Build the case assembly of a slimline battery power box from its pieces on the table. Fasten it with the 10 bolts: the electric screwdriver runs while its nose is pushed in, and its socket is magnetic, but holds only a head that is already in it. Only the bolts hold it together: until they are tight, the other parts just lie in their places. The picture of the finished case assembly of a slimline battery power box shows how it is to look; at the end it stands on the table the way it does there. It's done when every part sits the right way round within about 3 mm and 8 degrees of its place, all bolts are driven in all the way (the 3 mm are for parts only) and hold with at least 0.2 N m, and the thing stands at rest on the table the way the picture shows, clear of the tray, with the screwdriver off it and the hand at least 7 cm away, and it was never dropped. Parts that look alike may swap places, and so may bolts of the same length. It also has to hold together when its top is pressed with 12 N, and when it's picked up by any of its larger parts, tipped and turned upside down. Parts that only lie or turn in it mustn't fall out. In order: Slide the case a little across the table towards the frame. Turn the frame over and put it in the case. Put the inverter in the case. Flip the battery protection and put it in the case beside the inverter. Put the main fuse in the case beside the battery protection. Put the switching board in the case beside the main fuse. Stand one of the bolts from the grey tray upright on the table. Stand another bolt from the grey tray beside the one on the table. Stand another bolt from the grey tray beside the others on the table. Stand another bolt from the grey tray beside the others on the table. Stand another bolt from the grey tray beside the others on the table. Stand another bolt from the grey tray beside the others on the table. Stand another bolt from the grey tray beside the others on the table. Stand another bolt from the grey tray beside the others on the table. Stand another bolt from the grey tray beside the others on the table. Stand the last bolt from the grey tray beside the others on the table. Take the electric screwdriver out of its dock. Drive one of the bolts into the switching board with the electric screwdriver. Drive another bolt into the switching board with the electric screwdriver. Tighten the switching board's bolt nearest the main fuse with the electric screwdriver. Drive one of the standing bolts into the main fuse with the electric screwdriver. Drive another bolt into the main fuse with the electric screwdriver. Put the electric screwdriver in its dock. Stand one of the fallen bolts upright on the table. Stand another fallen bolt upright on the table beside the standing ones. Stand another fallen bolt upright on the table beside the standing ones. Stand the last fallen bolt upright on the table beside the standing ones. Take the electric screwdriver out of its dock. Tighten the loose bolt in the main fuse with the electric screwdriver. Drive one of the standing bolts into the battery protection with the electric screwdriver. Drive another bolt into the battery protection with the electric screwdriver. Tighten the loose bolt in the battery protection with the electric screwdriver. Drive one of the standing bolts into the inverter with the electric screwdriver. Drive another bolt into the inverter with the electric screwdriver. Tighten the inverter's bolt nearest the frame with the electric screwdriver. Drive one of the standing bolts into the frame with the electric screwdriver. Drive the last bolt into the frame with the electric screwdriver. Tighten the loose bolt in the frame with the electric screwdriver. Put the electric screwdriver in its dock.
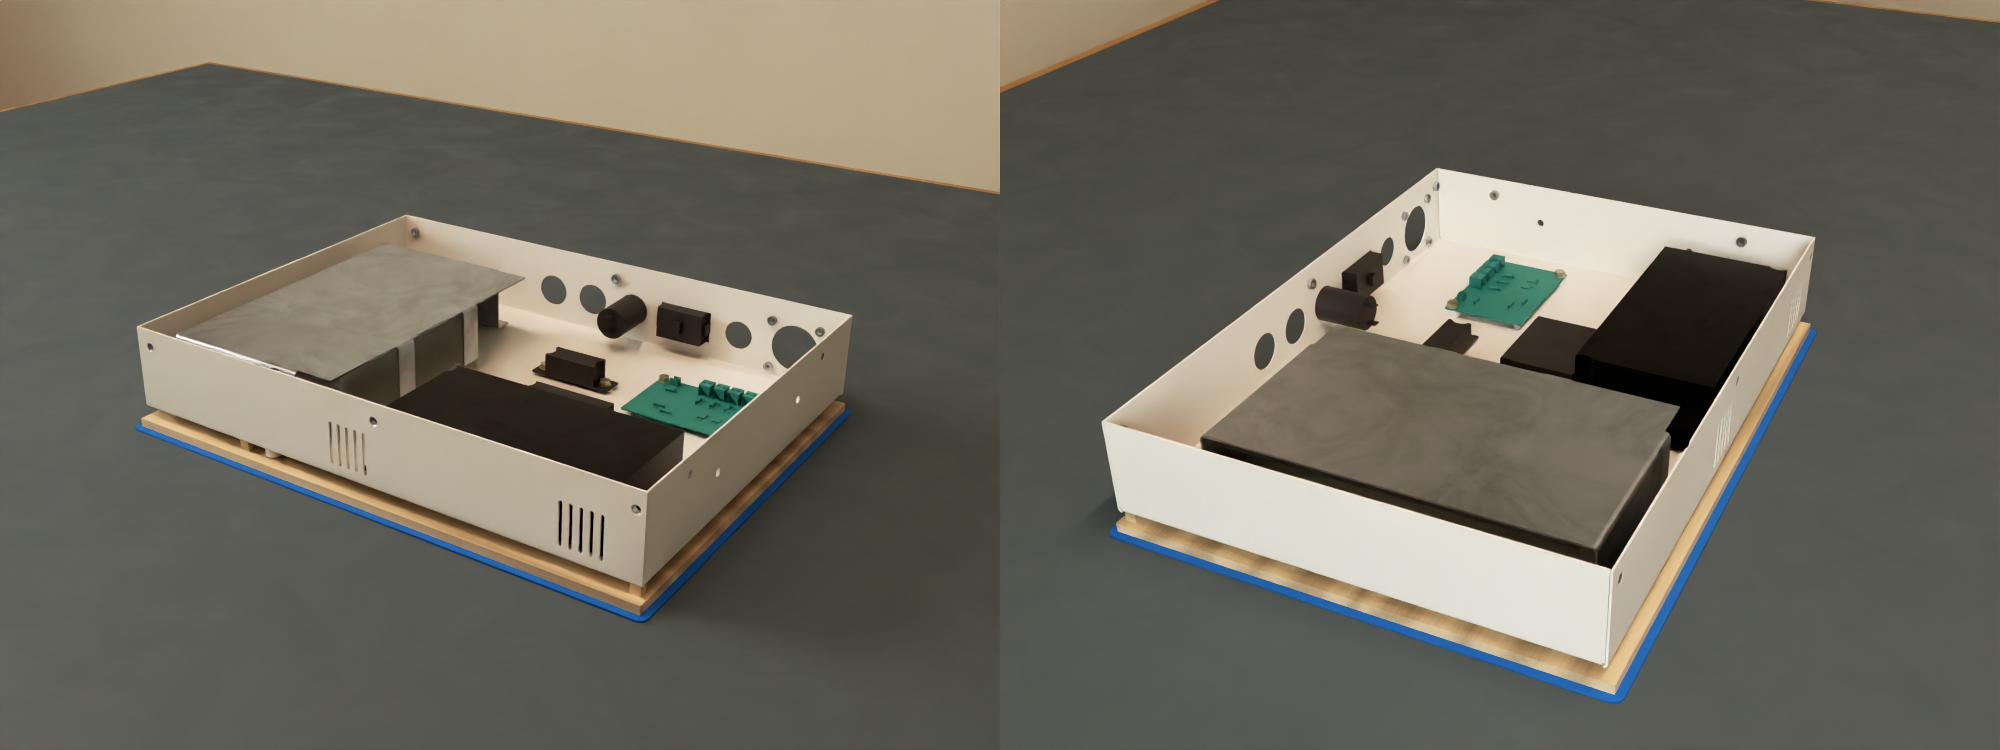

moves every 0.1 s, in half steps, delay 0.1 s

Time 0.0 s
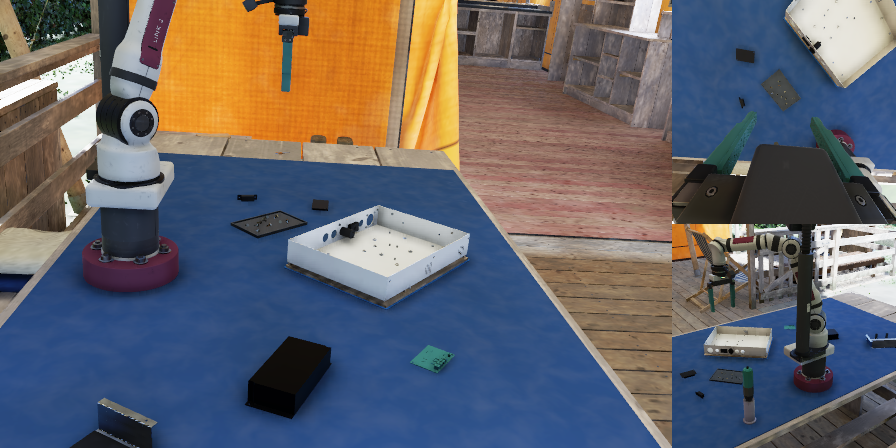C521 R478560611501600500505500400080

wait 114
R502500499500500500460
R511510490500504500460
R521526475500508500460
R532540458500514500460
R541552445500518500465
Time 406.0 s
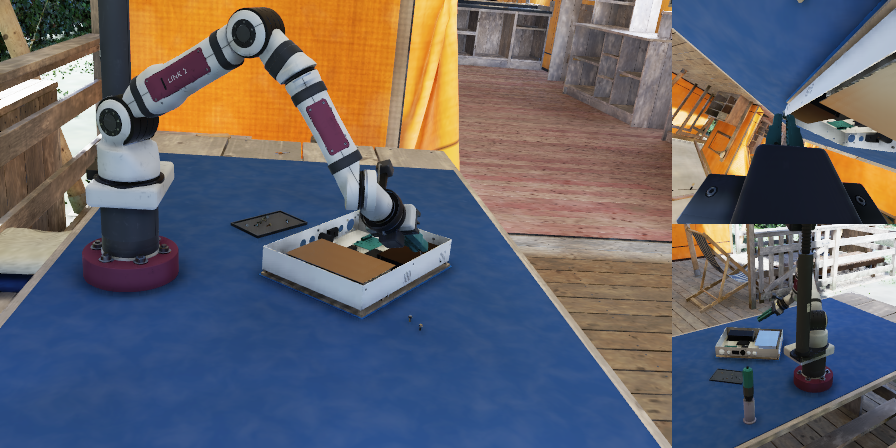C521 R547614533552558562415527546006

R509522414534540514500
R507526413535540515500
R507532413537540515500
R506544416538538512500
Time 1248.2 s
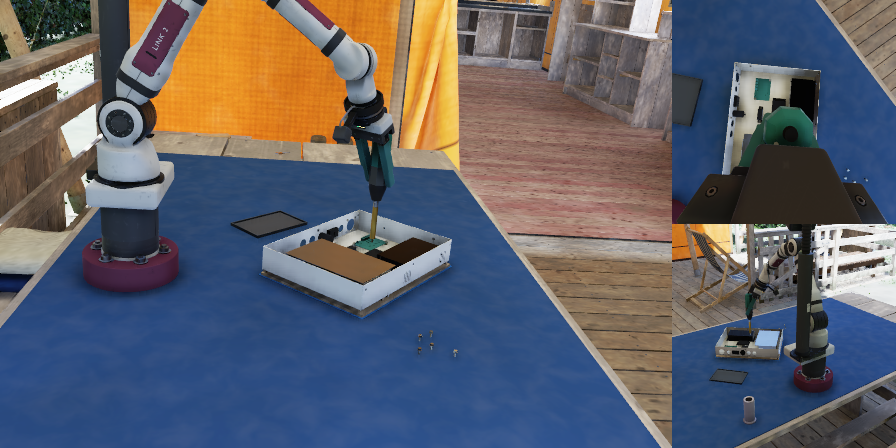C521 R528594560526590536581500441034

R483544520
R496528505
R497512499
hold
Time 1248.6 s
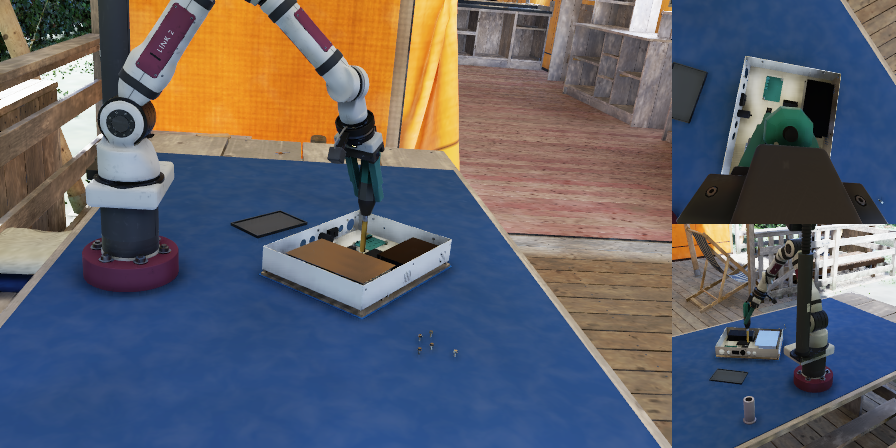C521 R525602564524589538584500446034

R500498500
hold
hold
hold
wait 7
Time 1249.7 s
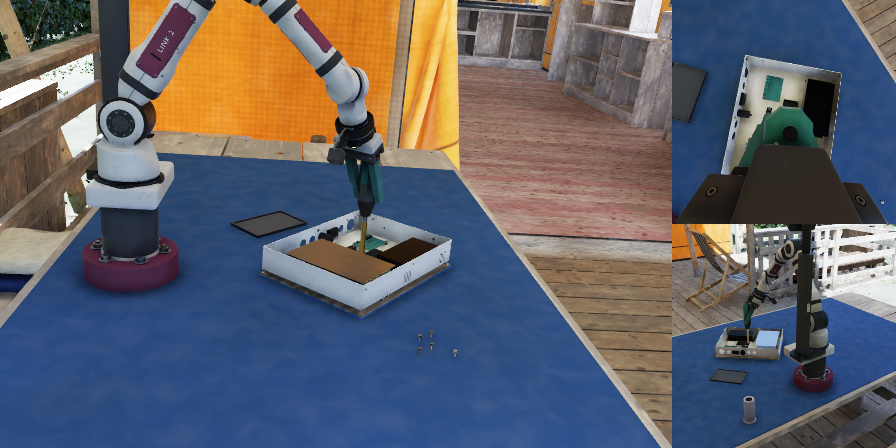C521 R525603564524589538584500446034

hold
hold
hold
hold
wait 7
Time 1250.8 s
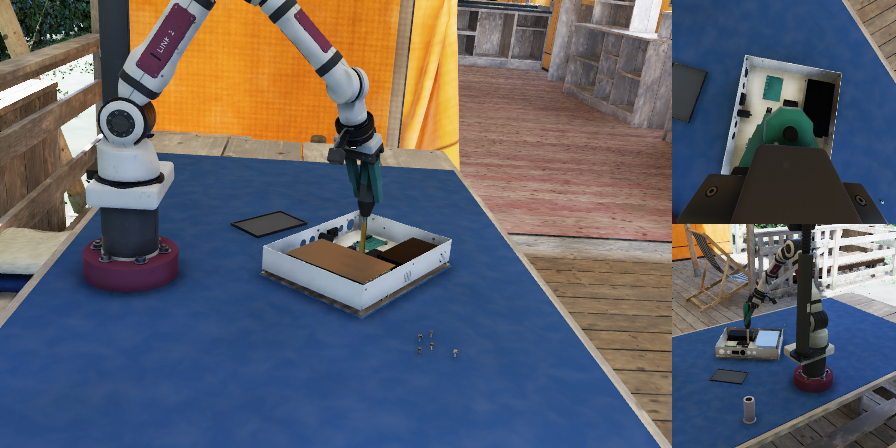C521 R525603564524589538584500446034

hold
hold
hold
hold
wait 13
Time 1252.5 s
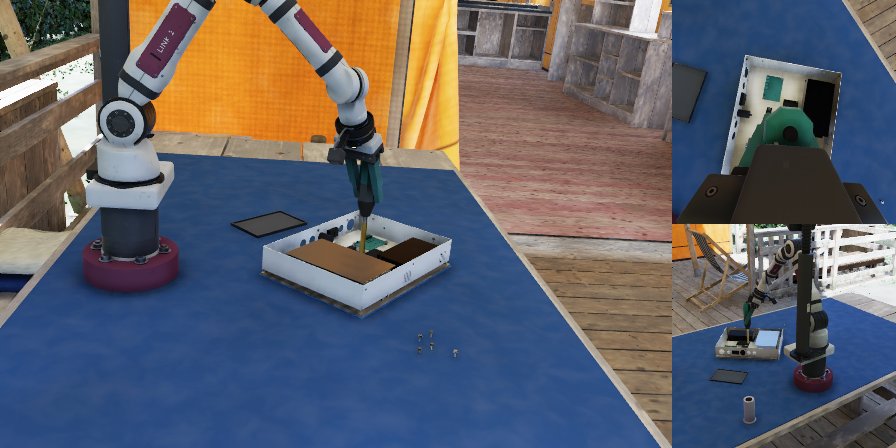C521 R525603564524589538584500446034

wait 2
R500500500
R498504501
R499506503
R499504503
R500502500
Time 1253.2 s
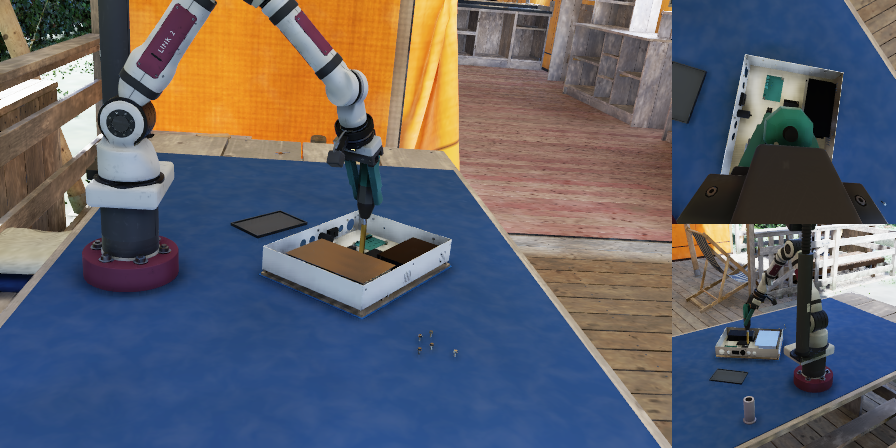C521 R525604564524589538584500446034

R499502498
R500502500
R500502500
R500504500
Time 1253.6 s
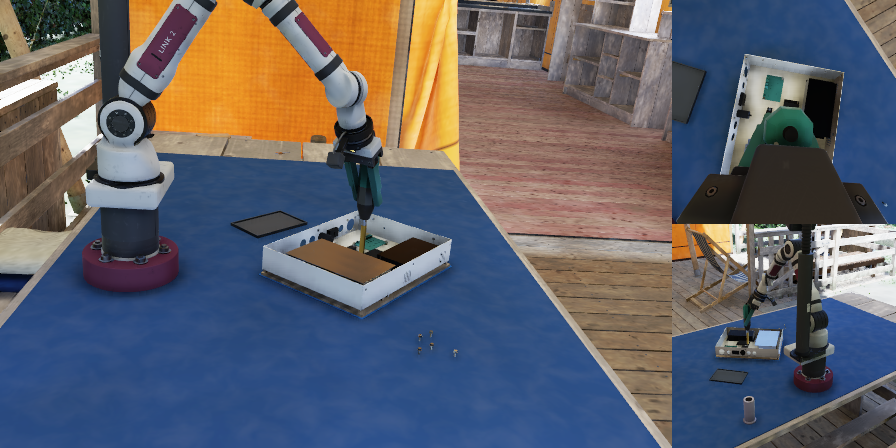C521 R524604564524589538584500446034

hold
hold
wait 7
R500498500
R500494500
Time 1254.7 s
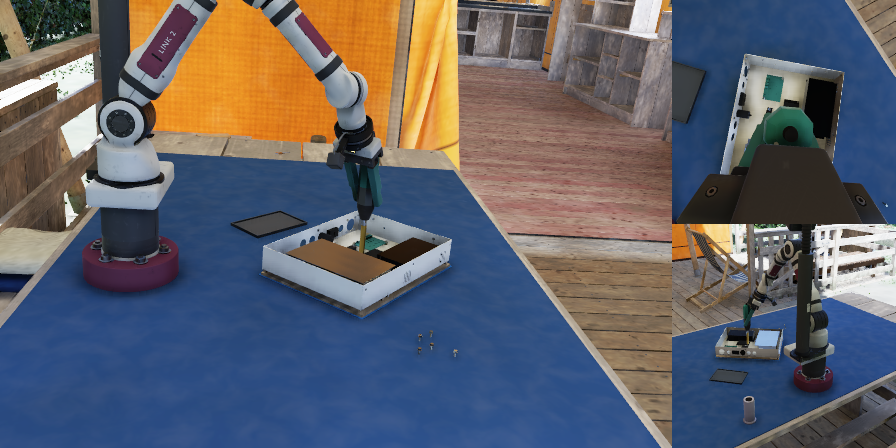C521 R524604564524589538584500446034

R500494500
hold
R499498498
R500500500
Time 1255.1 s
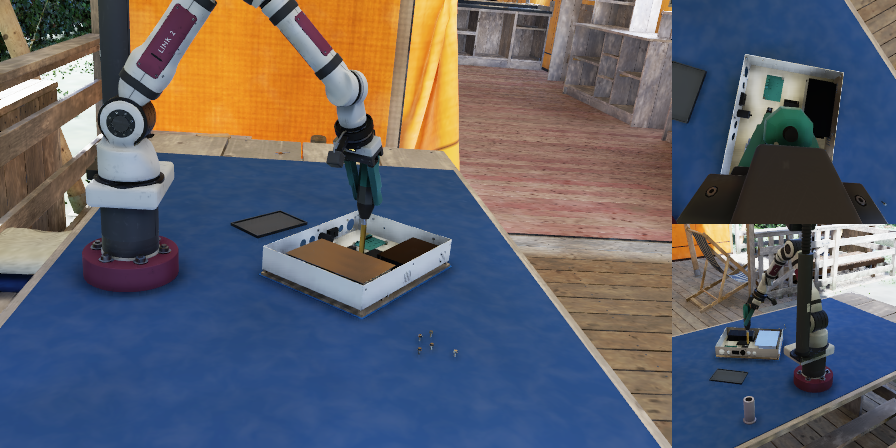C521 R524604564524589538584500446034

R500502500
hold
R499502498
R502502499
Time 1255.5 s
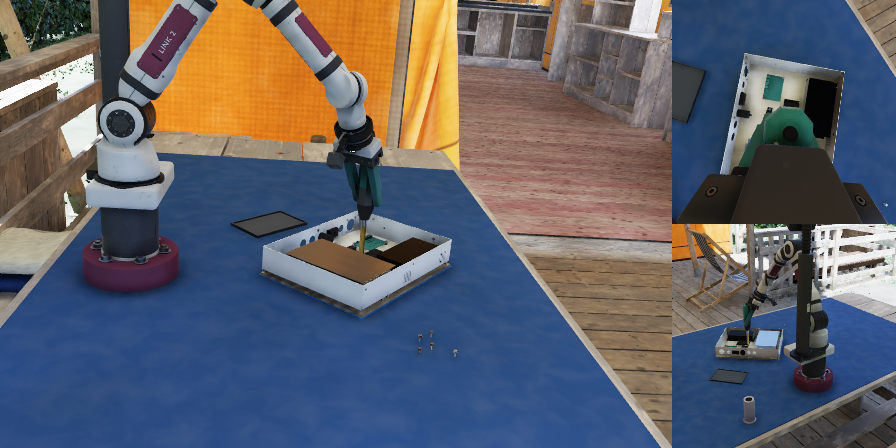C521 R524605564524589538584500446034

hold
R500498500
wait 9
R500500500
R500502500
R500502500
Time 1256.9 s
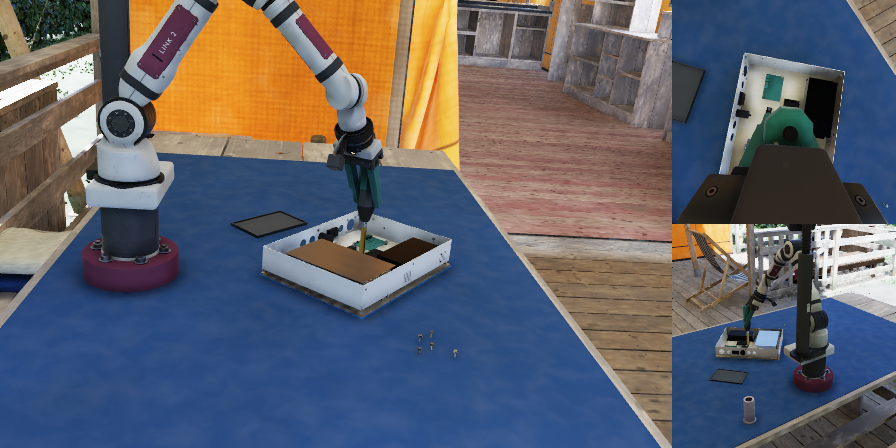C521 R525605564524589538584500446034

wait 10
R498500501
hold
hold
hold
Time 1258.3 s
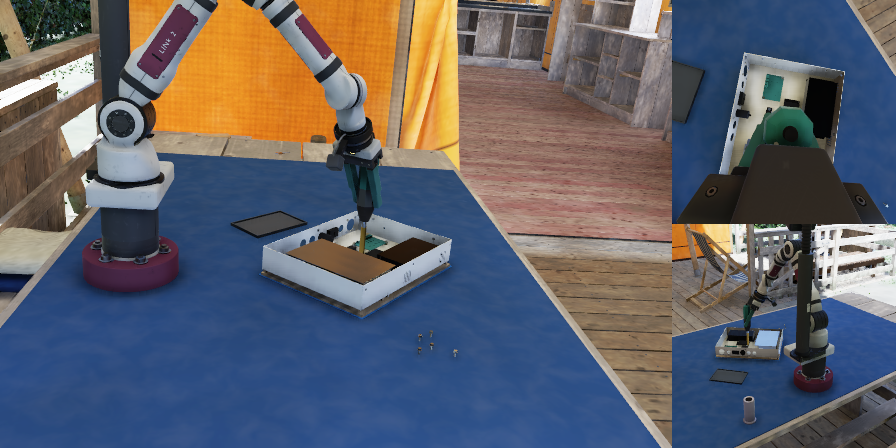C521 R524605564524589538584500446034

R500502500
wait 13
R500500500
R498500501
R498502501
hold
R499502498
R502502499
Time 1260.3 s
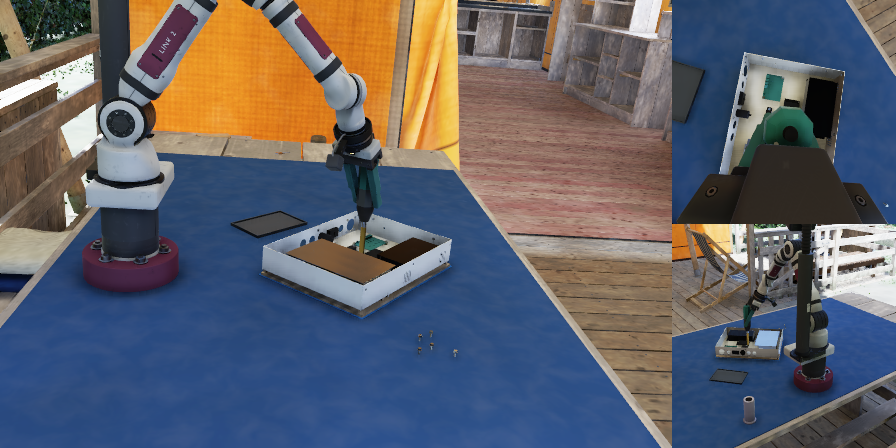C521 R524605564525589538584500446034

hold
hold
R503500501
hold
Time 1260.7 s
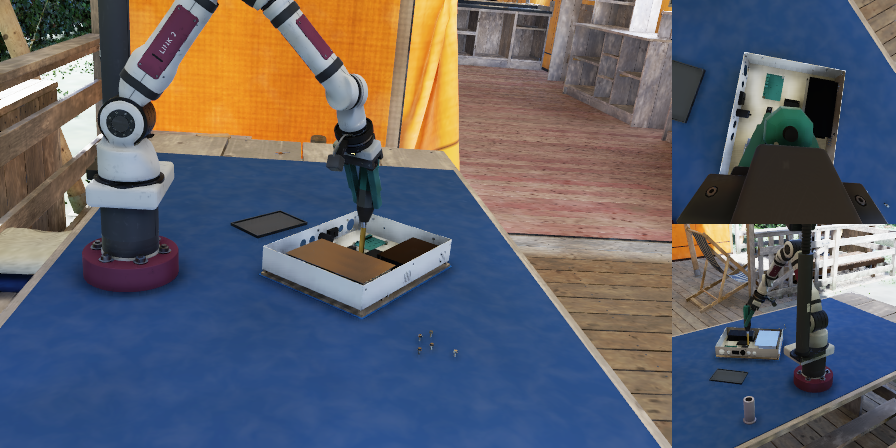C521 R524605564524589538584500446034

R501500502
hold
hold
hold
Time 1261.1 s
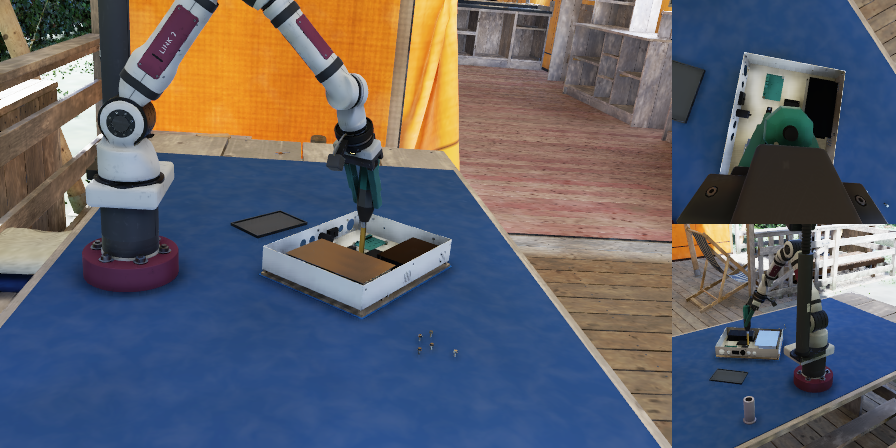C521 R524605564524590538584500446034

R500502500
hold
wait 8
R501502502
R501504502
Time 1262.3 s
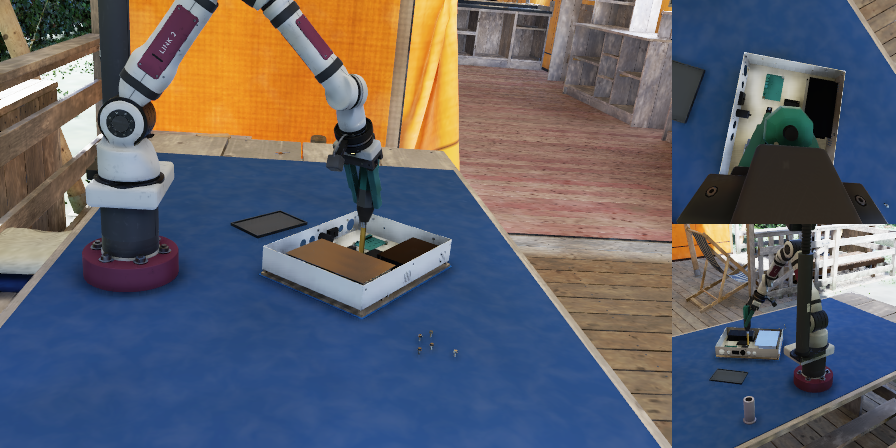C521 R524606564524589538584500446034

R501506502
R500506500
R500506500
hold
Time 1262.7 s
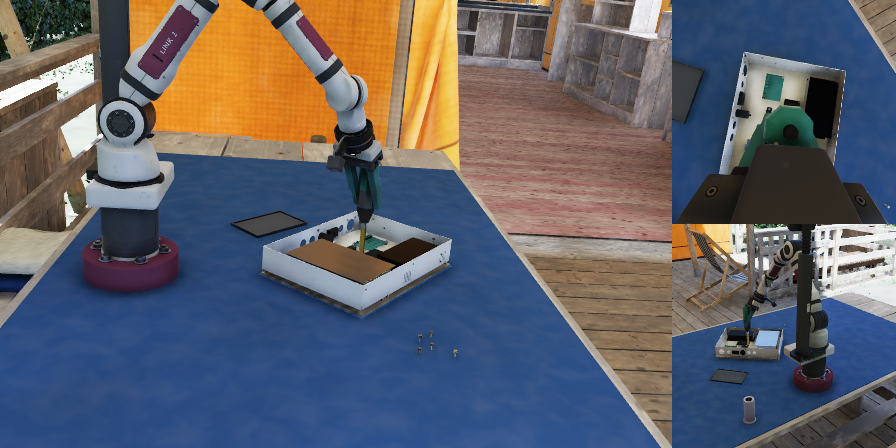C521 R524606564524589538584500446034

hold
hold
hold
hold
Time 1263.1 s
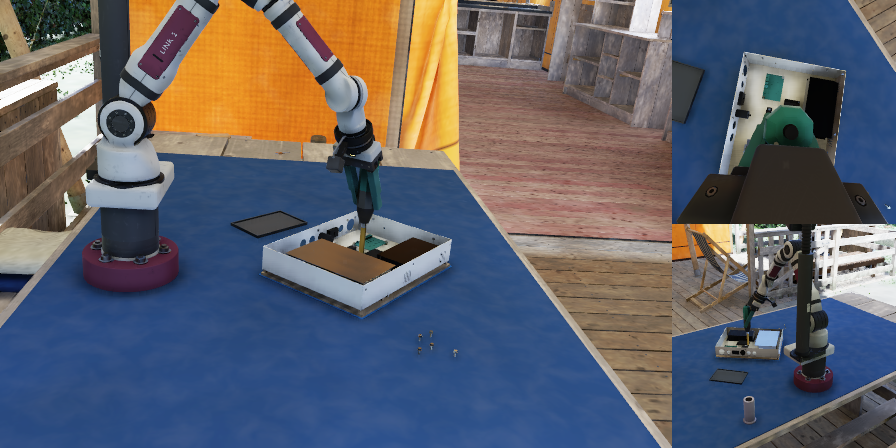C521 R524606564524589538584500446034

hold
hold
hold
hold
